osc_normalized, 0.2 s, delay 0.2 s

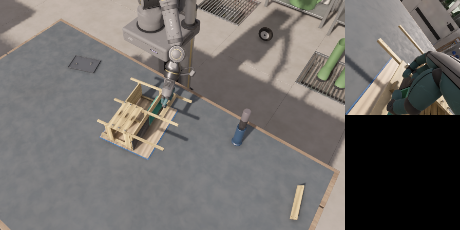R 400 371 134, 4 1 -100, 98 18 4, 16, tips 14 19 90, 14 60 91, 6 36 62. Base. Camera 1034 855 1138, -48 -35 -81, -60 80 1

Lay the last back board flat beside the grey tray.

[-0.084, -0.035, 0.134, 0.000, 0.000, 0.000, 0.60, 0.000, 0.000, 0.000, 0.000, 0.000, 0.000, 0.000, 0.000, 0.000, 0.000, 0.000, 0.000]
